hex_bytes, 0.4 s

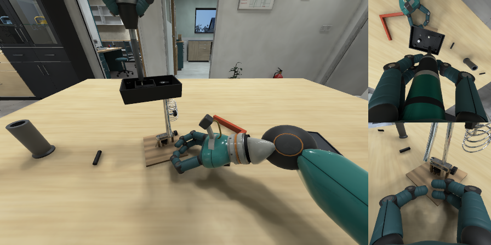R -23 254 228, -82 45 36, 40 -1 92, 6, tips 0 -12 129, 12 11 131, -12 11 130. L -94 -42 267, 2 100 1, -86 2 -51, 17, tips 0 17 144, 12 -19 146, -12 -15 146. Base. Head 0 35. Camera 274, 0 57 82, 100 0 0

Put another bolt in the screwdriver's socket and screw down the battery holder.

800800800800800800E728008008008008008008008008007FB808831800800800FBF800800800800800800800800800800800800800800
